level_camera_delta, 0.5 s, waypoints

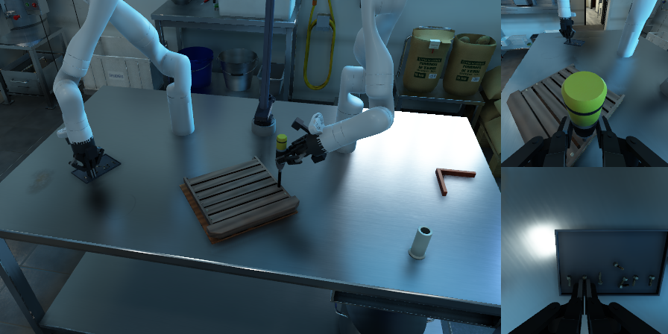R -566 886 1123, 0 100 0, 63 0 78, 2. L 104 746 1021, -77 58 27, 33 0 94, 31. Camera 914, 0 61 79, 100 0 0

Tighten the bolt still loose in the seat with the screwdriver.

R501503500500500500498 L499497499500500501469
